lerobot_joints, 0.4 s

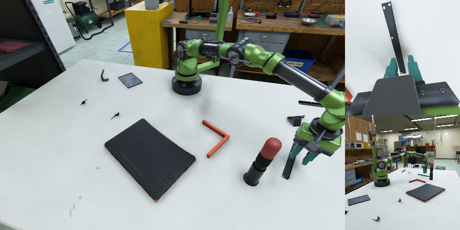R joints -2 69 16 35 -45 93 -129, 604 67 48, 1 -2 -100, 92 39 0, 26. Camera 678 -441 542, -65 33 -69, 47 88 -2
{"j1.pos": -2.2, "j2.pos": 68.6, "j3.pos": 16.1, "j4.pos": 34.8, "j5.pos": -44.6, "j6.pos": 92.5, "j7.pos": -128.6, "grip.pos": 28}

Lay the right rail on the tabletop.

{"j1.pos": -1.5, "j2.pos": 70.0, "j3.pos": 16.8, "j4.pos": 34.3, "j5.pos": -43.5, "j6.pos": 91.8, "j7.pos": -129.1, "grip.pos": 28}
